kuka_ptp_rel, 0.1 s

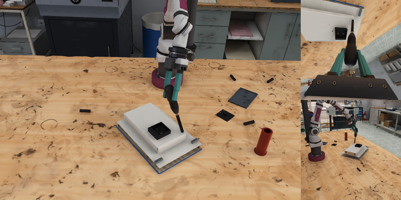R joints -5 13 111 -31 34 63, 461 -3 232, 48 -14 -87, 69 67 27, 36. Camera 1276 -46 815, -80 -3 -60, -4 100 0

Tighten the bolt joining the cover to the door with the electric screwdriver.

PTP_REL {A1 -0.77, A2 0.23, A3 -0.36, A4 -1.71, A5 0.93, A6 1.35}
GRIP(0.7)
